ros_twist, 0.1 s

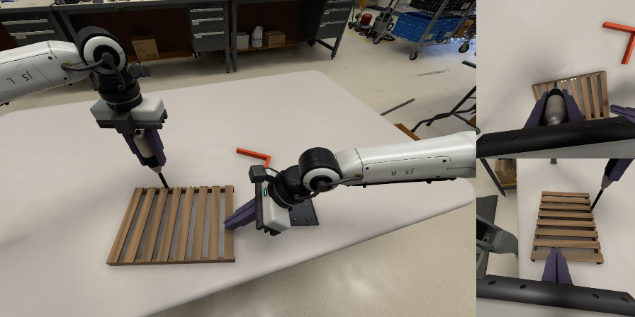R 349 23 71, -3 60 -80, 100 -3 -6, 2. L 476 231 162, -3 0 -100, 0 -100 0, 36. Base. Head 1 48. Camera 148 2 537, 67 2 -74, 2 -100 0

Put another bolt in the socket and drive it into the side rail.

right_twist: {linear: {x: -0.006, y: 0.015, z: -0.064}, angular: {x: 0.06, y: -0.13, z: 0.16}}
right_gripper: {position: 0.000}
left_twist: {linear: {x: 0.001, y: -0.005, z: 0.001}, angular: {x: 0.00, y: 0.00, z: 0.00}}
left_gripper: {position: 0.026}
cmd_vel: {linear: {x: 0.000, y: 0.000}, angular: {z: 0.00}}
head: {pan: 0.00, tilt: 0.00}
